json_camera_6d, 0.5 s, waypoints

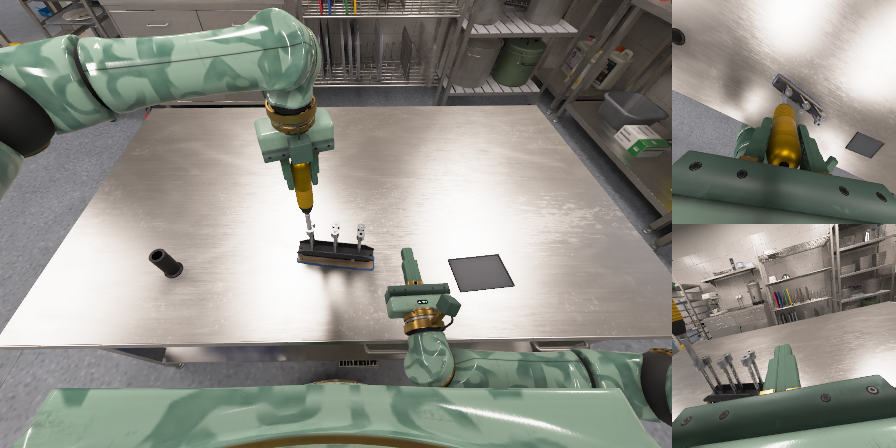R 146 63 545, -5 -82 57, 100 -4 3, 0. L -62 -81 485, 0 57 82, 96 -24 17, 33. Base. Head 0 55. Camera 1428, 0 -57 -82
{"right": {"position": [0.146, 0.063, 0.545], "rotation": [-0.001, -0.571, -0.821, 0.999, -0.045, 0.029], "gripper": 0.000}, "left": {"position": [-0.062, -0.081, 0.485], "rotation": [-0.294, -0.785, 0.545, 0.956, -0.242, 0.168], "gripper": 0.033}, "base": [0.000, 0.000, 0.000], "head": [0.000, 0.958]}

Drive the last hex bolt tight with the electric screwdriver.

{"right": {"position": [0.146, 0.062, 0.545], "rotation": [-0.001, -0.569, -0.822, 0.998, -0.049, 0.033], "gripper": 0.000}, "left": {"position": [-0.062, -0.080, 0.488], "rotation": [-0.292, -0.787, 0.543, 0.956, -0.239, 0.169], "gripper": 0.024}, "base": [0.000, 0.000, 0.000], "head": [0.000, 0.959]}
